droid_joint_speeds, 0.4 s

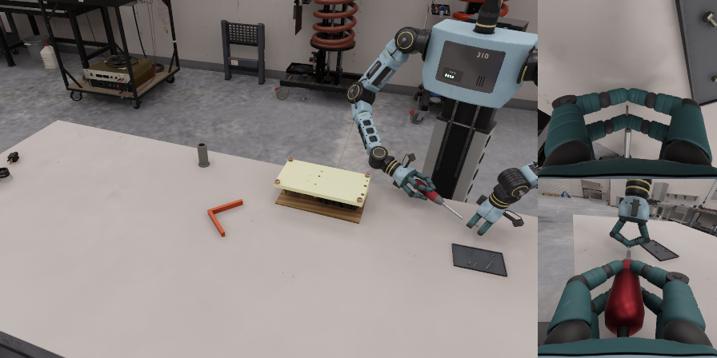R joints 16 33 -61 89 131 -34 -28, 363 51 63, 10 97 -20, 99 -7 15, 7, tips 19 -12 128, 19 11 128, -19 11 128, -19 -12 128. L joints 54 62 -90 105 74 -57 -144, 386 235 16, -3 -20 -98, 99 -12 0, 0, tips 19 6 108, 19 -6 108, -19 -5 107, -19 4 107. Torso joints 739. Base. Camera 1567 343 929, -62 -52 -59, -65 76 0

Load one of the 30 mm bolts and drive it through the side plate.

[0.01, -0.12, 0.05, -0.10, -0.12, -0.09, -0.30, 1.00, 0.000, 0.000, 0.000, 0.000, -0.002, 0.000, 0.000, 0.000, 0.000, 0.000, 0.000, 0.000, 0.00, 0.00, 0.00, 0.00, 0.00, 0.00, 0.00, 1.00, 0.000, 0.000, 0.000, 0.000, 0.000, 0.000, 0.000, 0.000, 0.000, 0.000, 0.000, 0.000, 0.000, 0.000, 0.000, 0.000]
